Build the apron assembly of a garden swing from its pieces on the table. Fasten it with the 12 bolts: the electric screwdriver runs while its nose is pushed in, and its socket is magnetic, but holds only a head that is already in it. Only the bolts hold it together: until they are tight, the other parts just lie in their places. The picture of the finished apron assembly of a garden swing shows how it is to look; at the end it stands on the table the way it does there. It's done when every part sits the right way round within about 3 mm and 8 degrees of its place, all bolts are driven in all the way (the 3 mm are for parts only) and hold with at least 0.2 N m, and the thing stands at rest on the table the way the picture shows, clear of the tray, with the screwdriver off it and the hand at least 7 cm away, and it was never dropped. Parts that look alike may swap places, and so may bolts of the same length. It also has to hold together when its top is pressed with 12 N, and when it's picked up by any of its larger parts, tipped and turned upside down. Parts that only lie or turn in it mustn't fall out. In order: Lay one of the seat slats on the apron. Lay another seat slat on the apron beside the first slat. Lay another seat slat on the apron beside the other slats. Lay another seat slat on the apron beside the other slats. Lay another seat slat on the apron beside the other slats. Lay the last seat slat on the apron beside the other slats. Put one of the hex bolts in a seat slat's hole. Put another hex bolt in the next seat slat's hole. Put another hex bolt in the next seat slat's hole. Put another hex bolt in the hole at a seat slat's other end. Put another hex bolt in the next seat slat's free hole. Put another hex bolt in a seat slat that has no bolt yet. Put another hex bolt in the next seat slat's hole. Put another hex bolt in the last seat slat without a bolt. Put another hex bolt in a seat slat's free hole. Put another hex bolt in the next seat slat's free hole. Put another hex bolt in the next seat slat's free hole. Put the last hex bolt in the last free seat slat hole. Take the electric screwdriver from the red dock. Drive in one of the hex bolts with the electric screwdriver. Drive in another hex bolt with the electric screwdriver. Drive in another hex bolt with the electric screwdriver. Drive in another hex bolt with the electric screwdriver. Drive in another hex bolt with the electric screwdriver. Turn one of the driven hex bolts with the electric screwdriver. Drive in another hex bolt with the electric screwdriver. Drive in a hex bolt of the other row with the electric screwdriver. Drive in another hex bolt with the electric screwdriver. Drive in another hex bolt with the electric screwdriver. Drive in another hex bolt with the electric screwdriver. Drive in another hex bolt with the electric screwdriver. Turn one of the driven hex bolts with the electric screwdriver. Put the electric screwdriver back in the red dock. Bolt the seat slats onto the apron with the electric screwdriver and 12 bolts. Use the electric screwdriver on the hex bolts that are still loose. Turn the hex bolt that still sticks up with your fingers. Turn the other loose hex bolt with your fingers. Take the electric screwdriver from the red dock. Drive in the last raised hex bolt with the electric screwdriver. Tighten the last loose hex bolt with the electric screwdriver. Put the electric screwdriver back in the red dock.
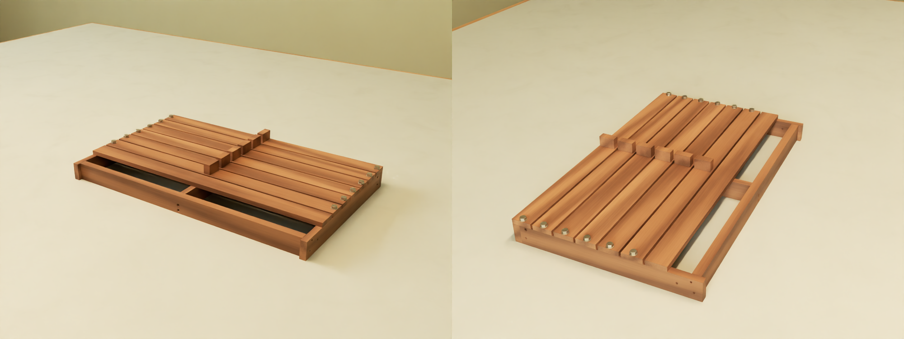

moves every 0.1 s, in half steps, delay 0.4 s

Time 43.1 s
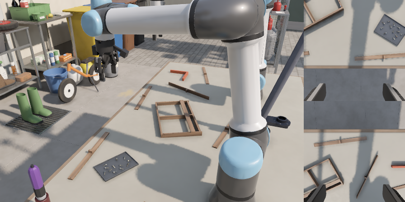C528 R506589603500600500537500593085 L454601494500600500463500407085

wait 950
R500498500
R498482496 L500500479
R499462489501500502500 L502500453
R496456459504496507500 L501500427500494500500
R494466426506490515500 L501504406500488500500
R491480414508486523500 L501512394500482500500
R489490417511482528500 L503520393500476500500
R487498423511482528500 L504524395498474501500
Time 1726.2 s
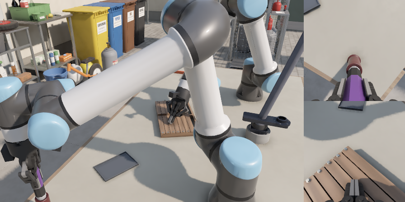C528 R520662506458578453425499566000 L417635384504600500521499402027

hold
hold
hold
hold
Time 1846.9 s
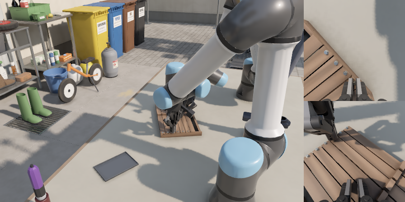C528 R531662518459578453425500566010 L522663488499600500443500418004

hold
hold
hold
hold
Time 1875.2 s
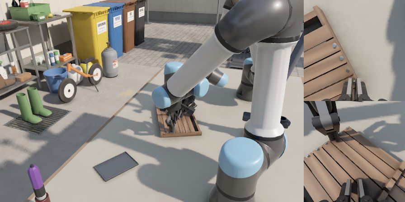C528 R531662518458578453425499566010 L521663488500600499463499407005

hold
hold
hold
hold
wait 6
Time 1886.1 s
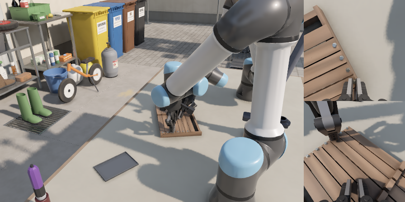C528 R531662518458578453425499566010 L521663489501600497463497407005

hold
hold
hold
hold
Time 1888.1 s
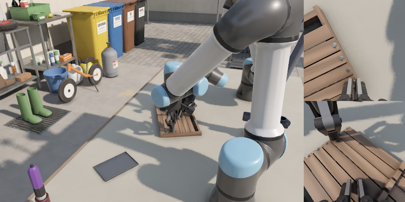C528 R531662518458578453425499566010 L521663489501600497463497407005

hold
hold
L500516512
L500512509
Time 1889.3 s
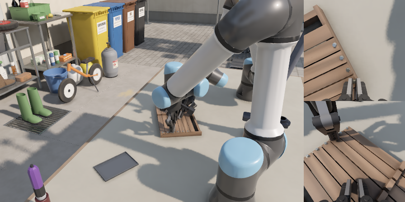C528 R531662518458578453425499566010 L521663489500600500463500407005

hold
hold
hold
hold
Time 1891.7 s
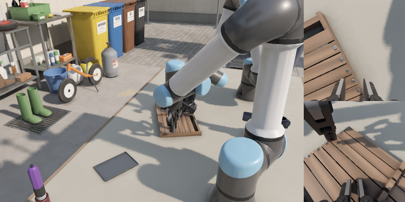C528 R531662518458578453425499566010 L522660488500600500463500407030

hold
hold
R501530497
R501526497
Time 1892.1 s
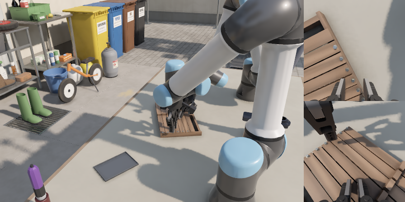C528 R531662518458578453425499566010 L522660488500600500463500407030

R502522499
hold
R502520499
hold
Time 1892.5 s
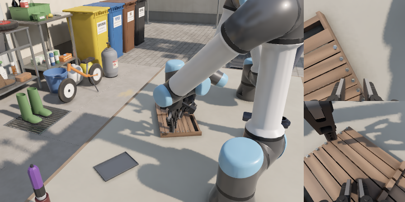C528 R531662518458578453425500566010 L522660488500600500463500407030

hold
hold
hold
R502518499
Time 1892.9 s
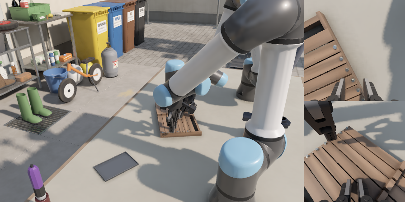C528 R531662518459578453425500566010 L522660488500600500463500407030

hold
hold
hold
hold
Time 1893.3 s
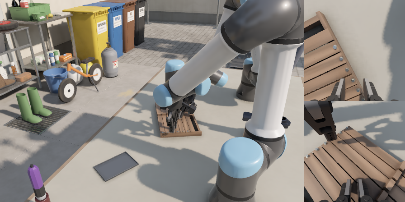C528 R531662518459578453425500566010 L522660488500600500463500407030

hold
hold
hold
hold
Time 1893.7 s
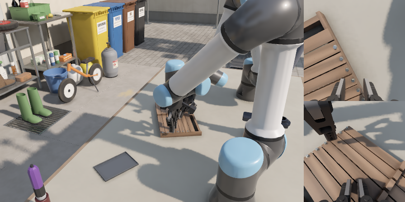C528 R531662518459578454425500566010 L522660488500600500463500407030

hold
hold
hold
hold
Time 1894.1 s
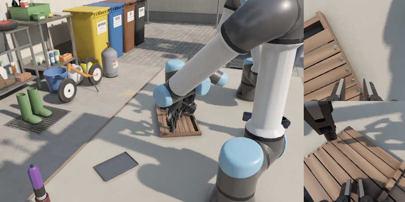C528 R531662518459578454425500566010 L522660488500600500463500407030

hold
hold
hold
hold
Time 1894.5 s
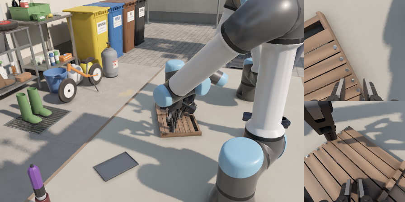C528 R531662518459578454425500566010 L522660488500600500463500407030

hold
hold
hold
hold
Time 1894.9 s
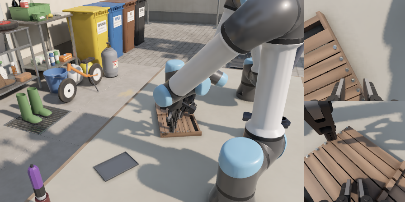C528 R531662518459578454425500566010 L522660488500600500463500407030

hold
hold
hold
hold
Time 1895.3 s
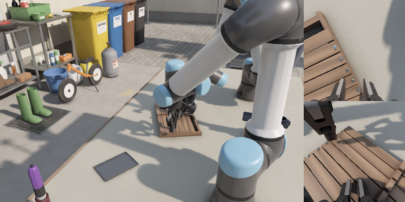C528 R531662518459578454425500566010 L522660488500600500463500407030

hold
hold
hold
hold
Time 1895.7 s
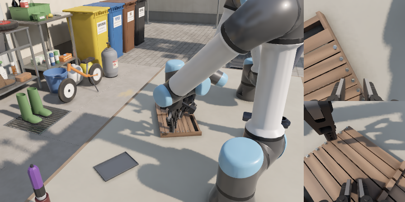C528 R531662518459578454425500566010 L522660488500600500463500407030

hold
hold
hold
hold
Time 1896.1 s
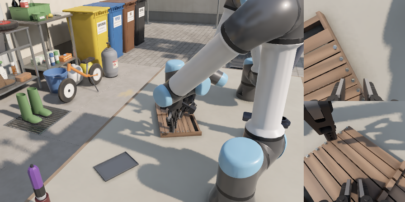C528 R531662518459578454425500566010 L522660488500600500463500407030

hold
hold
hold
hold
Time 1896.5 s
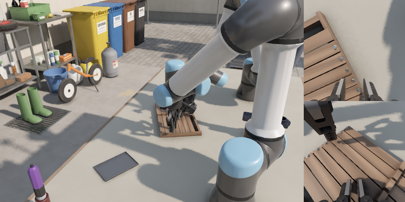C528 R531662518459578454425500566010 L522660488500600500463500407030

hold
hold
hold
hold
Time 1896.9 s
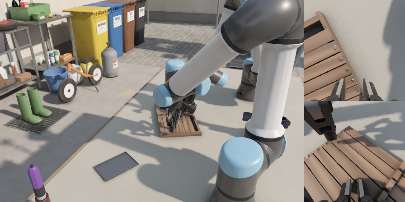C528 R531662518459578454425500566010 L522660488500600500463500407030

hold
hold
hold
hold
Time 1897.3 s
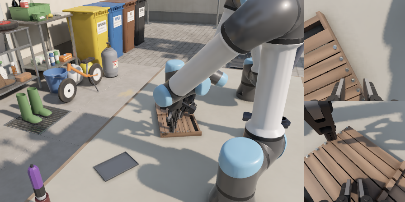C528 R531662518459578454425500566010 L522660488500600500463500407030

hold
hold
hold
hold
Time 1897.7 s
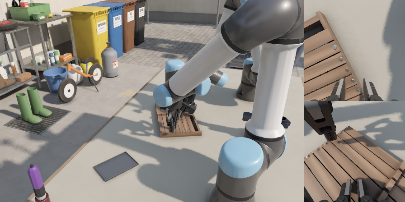C528 R531662518459578454425500566010 L522660488500600500463500407030

hold
hold
hold
hold
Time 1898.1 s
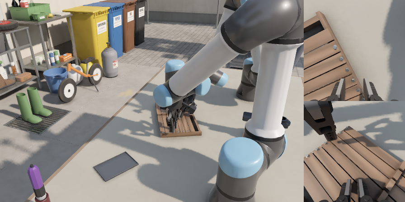C528 R531662518459578454425500566010 L522660488500600500463500407030

hold
hold
hold
hold
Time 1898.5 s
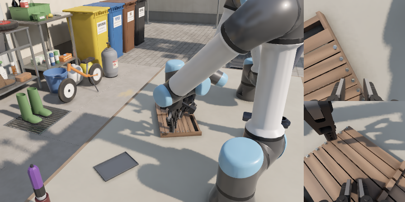C528 R531662518459578454425500566010 L522660488500600500463500407030

hold
hold
hold
hold
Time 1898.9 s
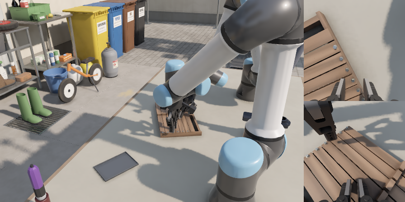C528 R531662518459578454425500566010 L522660488500600500463500407030

hold
hold
hold
hold
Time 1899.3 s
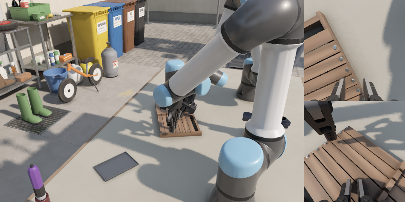C528 R531662518459578454425500566010 L522660488500600500463500407030

hold
hold
hold
hold
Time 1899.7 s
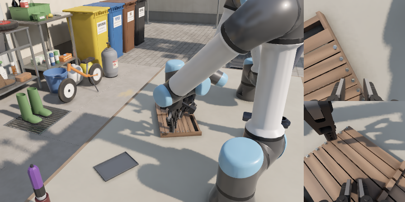C528 R531662518459578454425500566010 L522660488500600500463500407030

hold
hold
hold
hold
